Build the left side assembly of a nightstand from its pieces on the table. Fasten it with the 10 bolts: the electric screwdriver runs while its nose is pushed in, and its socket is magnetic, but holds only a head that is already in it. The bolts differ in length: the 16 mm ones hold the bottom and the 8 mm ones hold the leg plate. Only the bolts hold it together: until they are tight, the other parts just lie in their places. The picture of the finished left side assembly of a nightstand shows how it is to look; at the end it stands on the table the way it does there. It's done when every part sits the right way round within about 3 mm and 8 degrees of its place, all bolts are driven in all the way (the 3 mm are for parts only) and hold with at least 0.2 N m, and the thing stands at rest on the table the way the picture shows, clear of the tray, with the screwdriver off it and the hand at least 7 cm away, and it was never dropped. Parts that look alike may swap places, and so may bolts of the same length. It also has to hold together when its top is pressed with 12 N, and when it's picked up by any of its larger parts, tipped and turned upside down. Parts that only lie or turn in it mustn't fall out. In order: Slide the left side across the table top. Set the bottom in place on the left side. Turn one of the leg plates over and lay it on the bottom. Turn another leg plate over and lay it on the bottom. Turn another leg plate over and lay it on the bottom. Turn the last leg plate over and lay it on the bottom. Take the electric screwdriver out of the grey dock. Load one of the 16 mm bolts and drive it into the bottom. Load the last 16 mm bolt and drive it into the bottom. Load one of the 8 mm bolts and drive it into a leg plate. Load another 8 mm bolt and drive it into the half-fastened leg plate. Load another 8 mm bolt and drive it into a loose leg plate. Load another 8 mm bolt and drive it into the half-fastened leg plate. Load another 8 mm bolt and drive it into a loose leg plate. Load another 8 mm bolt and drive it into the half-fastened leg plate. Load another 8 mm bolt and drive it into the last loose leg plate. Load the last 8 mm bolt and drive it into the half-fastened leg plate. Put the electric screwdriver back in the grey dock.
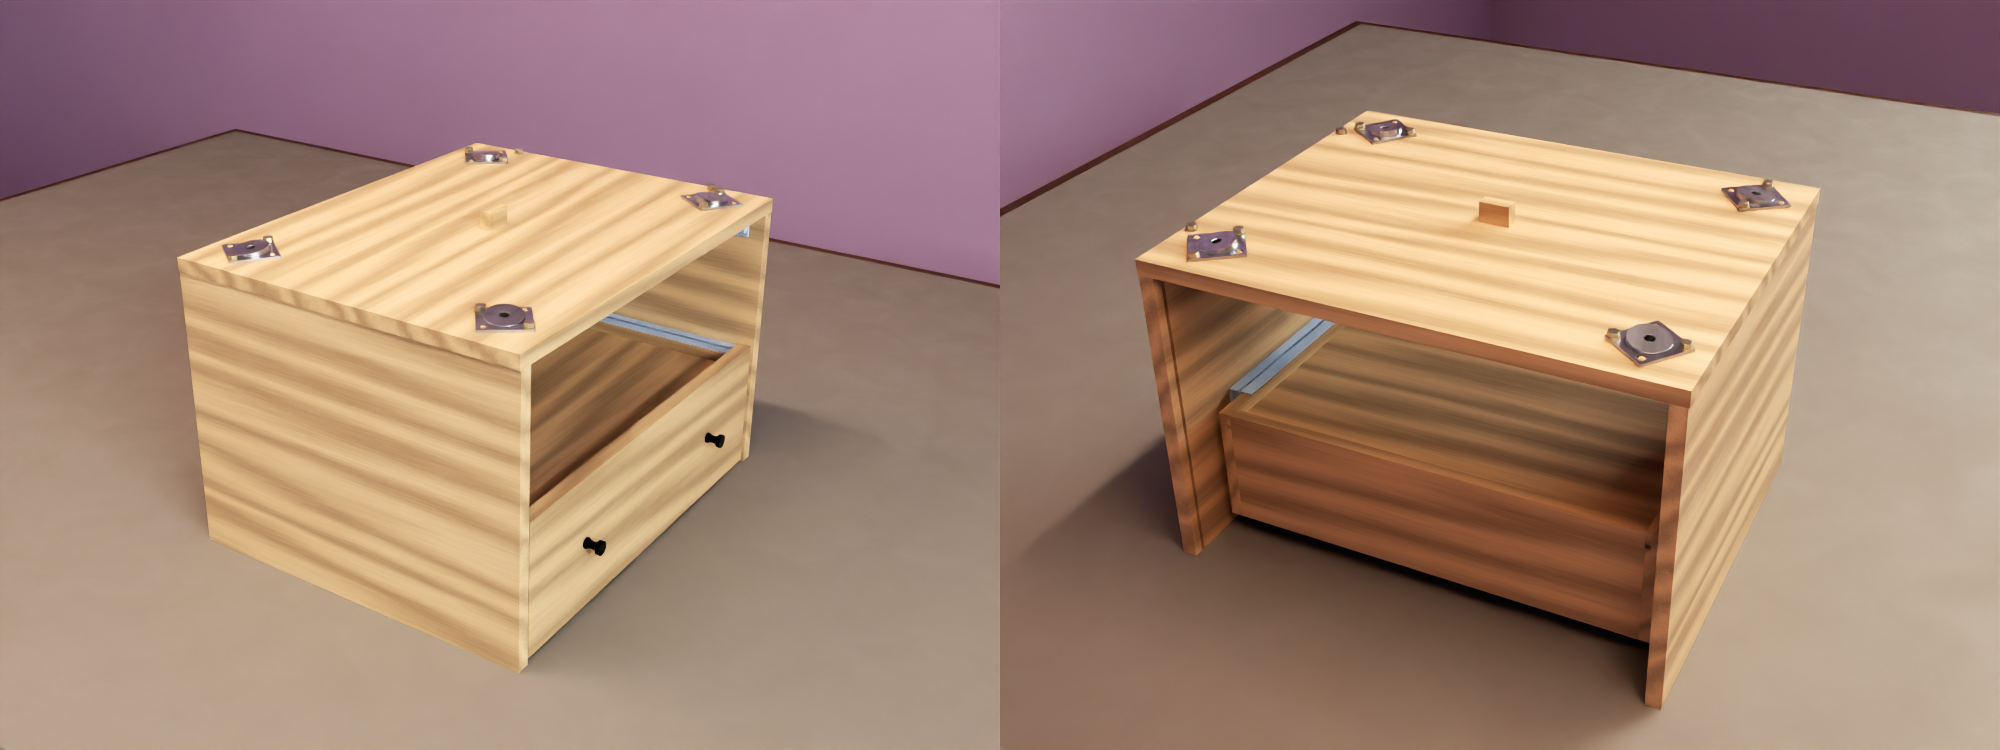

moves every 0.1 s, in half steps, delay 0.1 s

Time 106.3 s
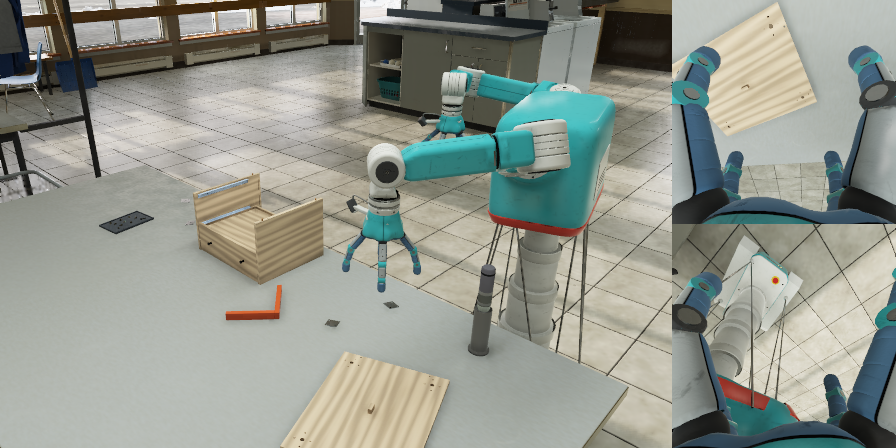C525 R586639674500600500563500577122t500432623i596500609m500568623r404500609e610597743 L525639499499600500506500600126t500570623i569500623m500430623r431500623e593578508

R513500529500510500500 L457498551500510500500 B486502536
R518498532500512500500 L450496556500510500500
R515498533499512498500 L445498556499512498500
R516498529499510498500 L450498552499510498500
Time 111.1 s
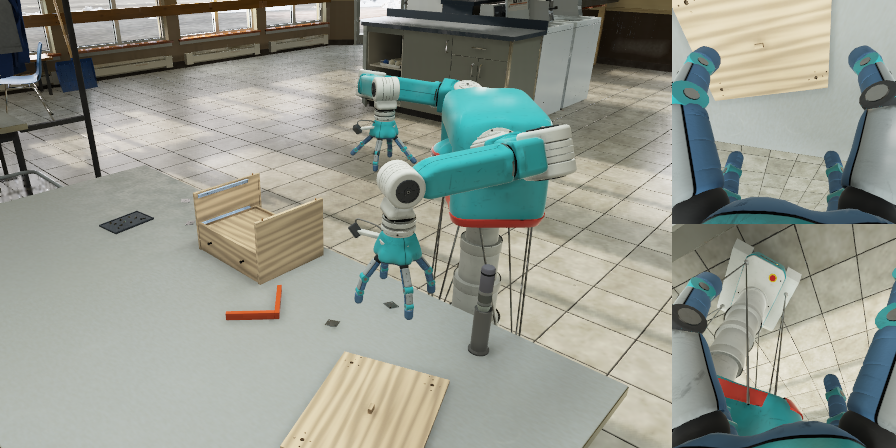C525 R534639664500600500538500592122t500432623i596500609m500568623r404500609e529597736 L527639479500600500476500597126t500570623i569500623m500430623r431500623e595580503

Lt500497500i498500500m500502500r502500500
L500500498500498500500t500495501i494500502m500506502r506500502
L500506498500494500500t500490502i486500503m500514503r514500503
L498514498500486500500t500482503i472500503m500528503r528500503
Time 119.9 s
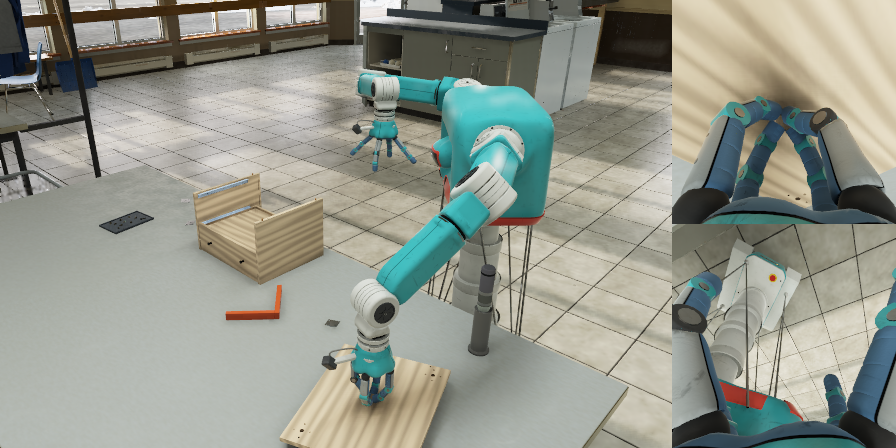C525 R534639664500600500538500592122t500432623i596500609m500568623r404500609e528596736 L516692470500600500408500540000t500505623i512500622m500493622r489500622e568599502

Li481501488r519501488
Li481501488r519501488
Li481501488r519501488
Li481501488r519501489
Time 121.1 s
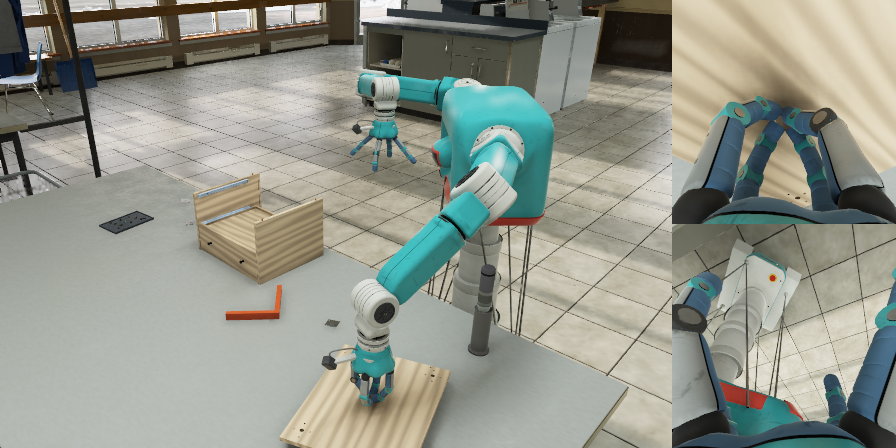C525 R534639664500600500538500592122t500432623i596500609m500568623r404500609e528596736 L516692470500600500408500540000t500505623i512500622m500493622r489500623e568599502

Li481502488r519502488
Li481502488r519502488
Li481502488r519502488
Li481502488r519502488
Li481502488r519502488
Li481502488r519502488
Li481502488r519502488
Li481502488r519502488
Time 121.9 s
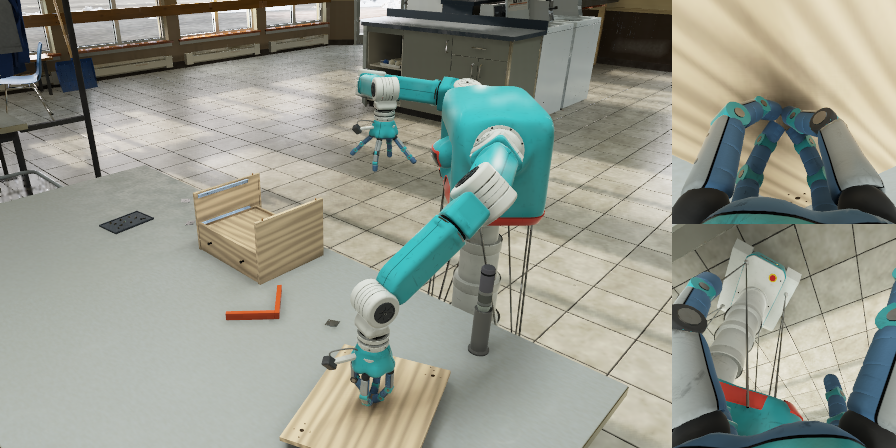C525 R534639664500600500538500592122t500432623i596500609m500568623r404500609e528596736 L516692470500600500408500540000t500505623i512500622m500493622r489500623e568599502

Li481502488r519502488
Li481502488r519502488
Li481502488r519502488
Li481502488r519502488
Li481502488r519502488
Li481502488r519502488
Li481502488r519502488
Li481502488r519502488
Li481502488r519502488
Li481502488r519502488
Li481502488r519502488
Li481502488r519502488
Li481502488r519502488
Li481502488r519502488
R502496502500502500500 L502492500500502500500i481502488r519502488
R498496506498510500500 L502484502500506500500i481502488r519502488
R493494512496520500500 L502474506500512500500i481502488r519502488
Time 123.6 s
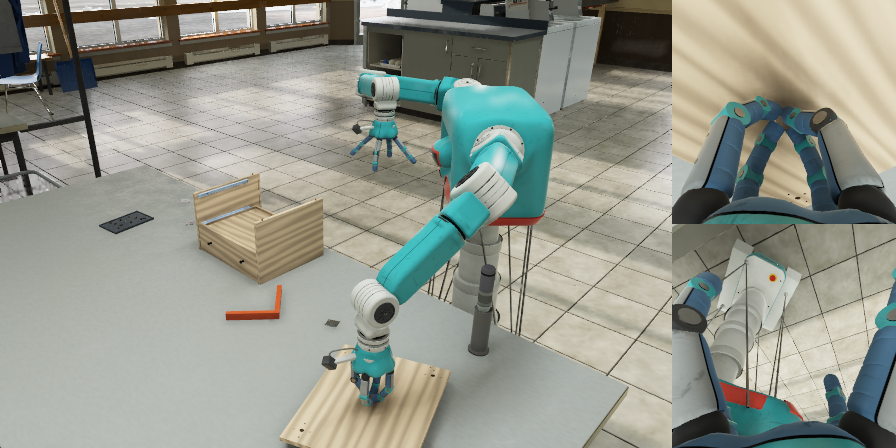C525 R534639664500600500539500592122t500432623i596500609m500568623r404500609e528596736 L516692470500600500409500540000t500505623i512500622m500493622r489500623e568599502

R489492519494538500500 L501458514500522500500i481502488r519503488
R485492527494554500500 L499446522500532500500i481503488m499518488r519503488
R480490535492568498500 L500438534500538500500i481503488m499518488r519503488
R476488537488574495500 L498434544500544502500i481503488m499518488r519503488
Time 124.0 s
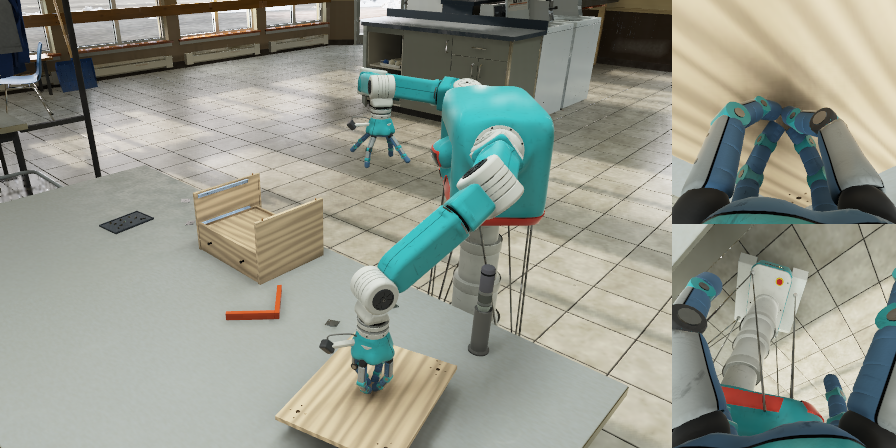C525 R531639668499600496562503578122t500432623i596500609m500568623r404500609e530596742 L516685472500600500416500554000t500505623i512500622m500493622r489500623e572595502

R474488539488578495500 L499436550500546500500i481503488m499518488r519503488
R474490539490578493500 L499440554500546500500i481503488m499518488r519503488
R476490537488578491500 L499444556500546500500t500486492i481503488m499518488r519503488
R476490537489578489500 L497446560500546500500i481503488m499518488r519503488
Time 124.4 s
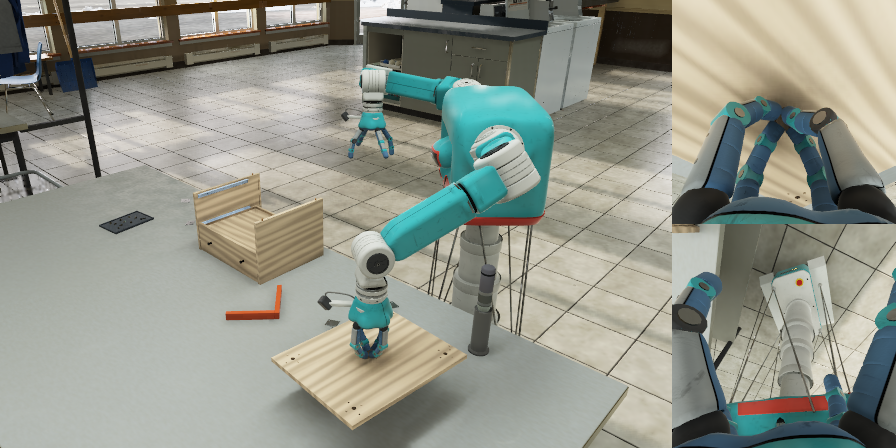C525 R526637676499599489595504531122t500432623i596500609m500568623r404500609e535596753 L516673483500600500439500579000t500505623i512500622m500493622r489500623e579587502

R476488539489576489500 L499448562500546500500i481503488m499518488r519503488
R474490539489576487500 L499450564500546500500t500486491i481503488m499518488r519503488
R474490539489576485500 L499454566502546500500i481503488m499518488r519503488
R474490537489574483500 L497454566502546500500i481503488m499518488r519503488
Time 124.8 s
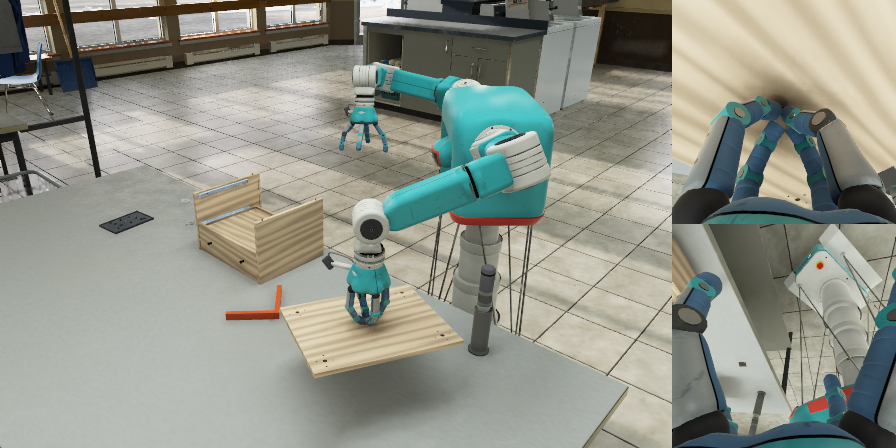C525 R520635684499598480596496473122t500432623i596500609m500568623r404500609e542596763 L515662496500600500470500595000t500505623i512500622m500493622r489500623e583583502

R478490535491564485500 L499456566500546500500i481503488m499518488r519503488
R480490533493552488500 L498456568500546500500i481503488m499518488r519503488
R487492525494534492500 L498456568500546500500i481503488m499518488r519503488
R491494516496518496500 L496456570500546500500i481503488m499518488r519503488
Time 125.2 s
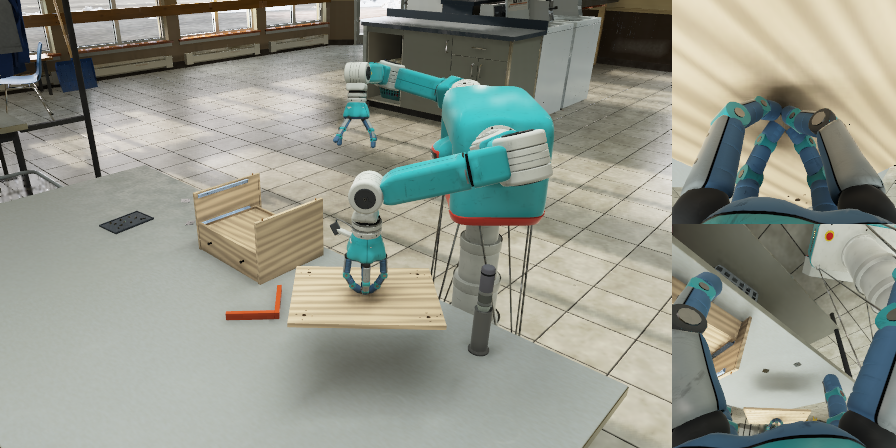C525 R514634692498597474572483432122t500432623i596500609m500568623r404500609e547596769 L514654511500600500505500600000t500505623i512500622m500493622r489500623e584581502

R496494508500508498500 L496458570500546498500i481503488m499517488r519503488
R500496502500502500500 L498460570502546498500i481503488m499517488r519503488
L498462570502546500500i481503488m499517488r519503488
L498462570500546500500i481503488m499517489r519503488
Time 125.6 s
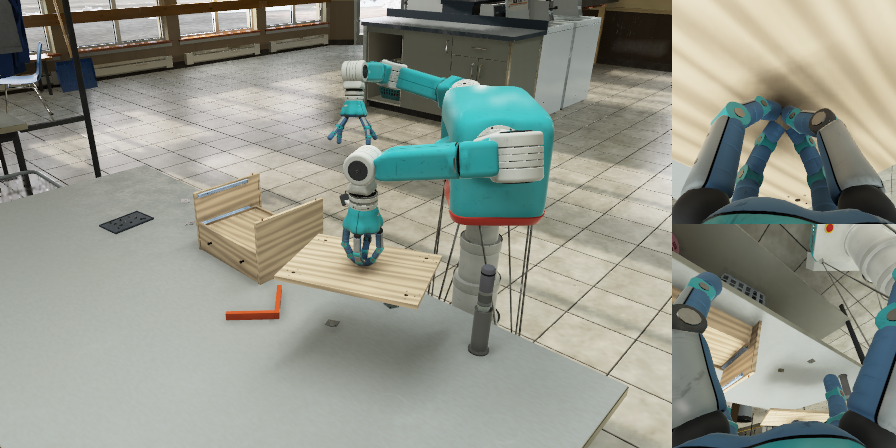C525 R513633694498596473565480426122t500432623i596500609m500568623r404500609e549596770 L513647524500600500535500594000t500505623i512500622m500493622r489500623e581581503

L498462570500542500500i481503488m499517489r519503488
L498464570500538500500i481503488m499517489r519503488
L499468562500530500500i481503488m499517489r519503488e467496510
L499472552502522500500i481503488m499517489r519503488
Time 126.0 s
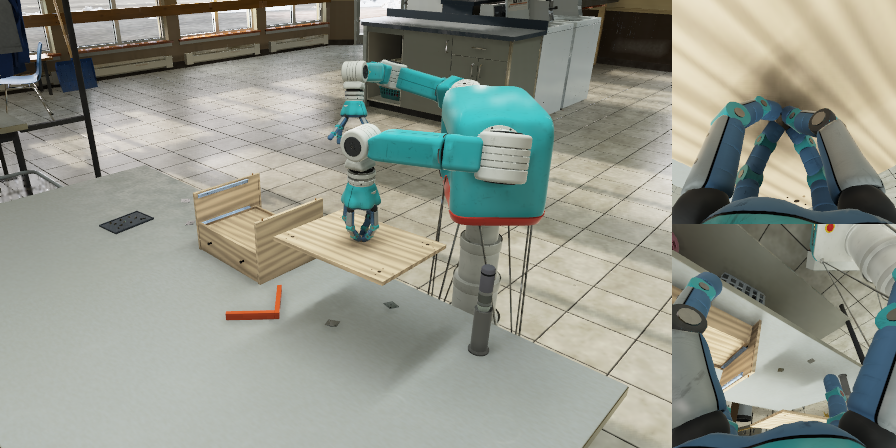C525 R513634694498596473565480427122t500432623i596500609m500568623r404500609e549596771 L513639541500600500566500575000t500505623i512500622m500493622r489500623e575582504

L500476536502514500500i481503488m499517489r519503488
L501484520500506500500i481503488m499517489r519503488
L501490510i481503488m499517489r519503488
R502496500 Li481503488m499517489r519503488
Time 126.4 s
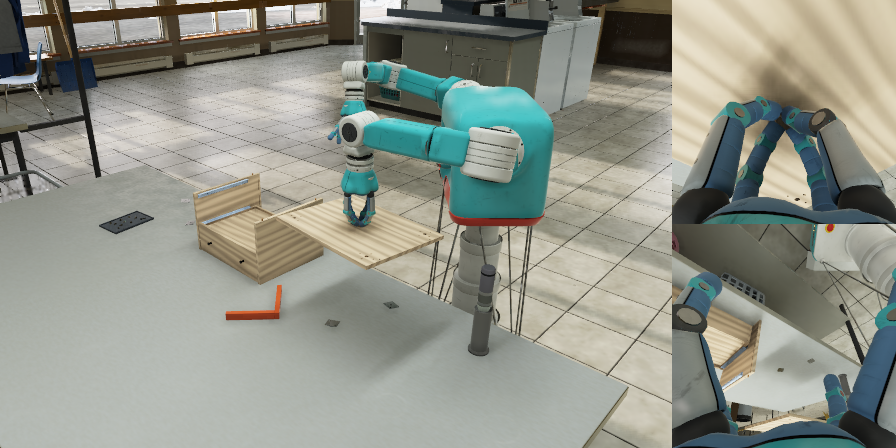C525 R513633694498596473565480427122t500432623i596500609m500568623r404500609e549596770 L512635550500600500575500566000t500505623i512500622m500493622r489500623e570581506

Li481503488m499517489r519503488
Li481503488m499517489r519503488
Lt500486490i481503488m499517489r519503488
Li481503488m499517489r519503488
